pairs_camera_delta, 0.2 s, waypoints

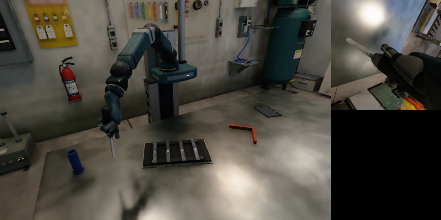R -240 70 600, -74 66 -17, 66 64 -39, 0, tips 66 96 79, 22 43 82, 6 36 72. Base. Camera 600, -5 -88 -47

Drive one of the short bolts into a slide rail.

position x=+59 y=+4 z=-8 rotation rx=-0.2 ry=-3.2 rz=-2.5 thumb thumb_x=-1 thumb_y=-1 thumb_z=+1 index index_x=+0 index_y=-1 index_z=-6 middle middle_x=+0 middle_y=+2 middle_z=-8 | base forward=+0 left=+0 turn_left=+0.0
